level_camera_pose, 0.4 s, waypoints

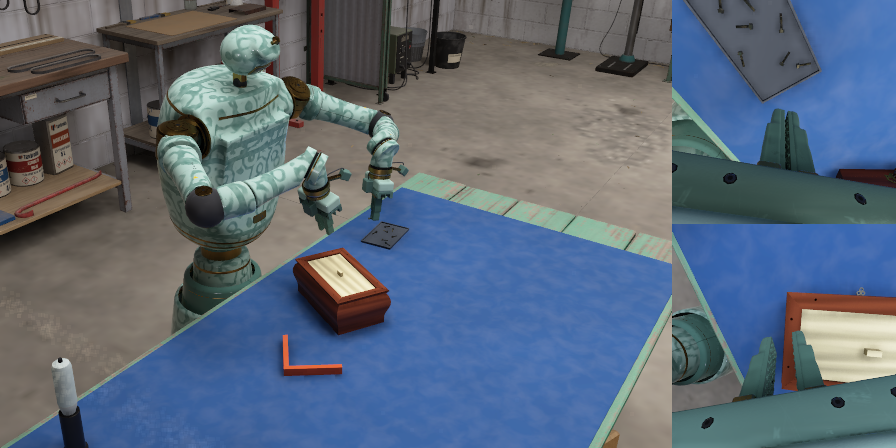R -6 911 1770, 18 94 27, 69 8 -72, 18. L 136 993 2008, -7 99 -10, 33 -7 -94, 2. Base. Camera 1087, 1 45 89, 100 -2 0
R498728692518594527569508428018 L534748752493599490533493406002 B500500500

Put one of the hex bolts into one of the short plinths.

R501727693532582548583500444018 L521739728475590463563486423000
